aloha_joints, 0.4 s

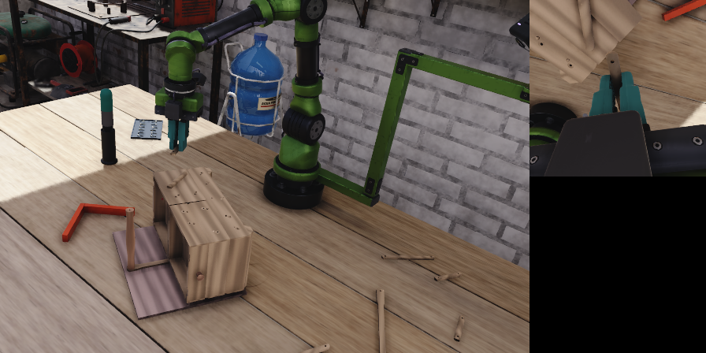R joints 4 6 -17 107 -21 80 -72, 334 -119 211, 0 0 -100, 48 -88 0, 11. Camera 1016 626 708, -71 -51 -49, -63 77 12
[0.063, 0.100, -0.293, 1.868, -0.374, 1.396, -1.256, 0.11]

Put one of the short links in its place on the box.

[-0.085, 0.114, -0.188, 1.829, -0.386, 1.426, -0.891, 0.03]
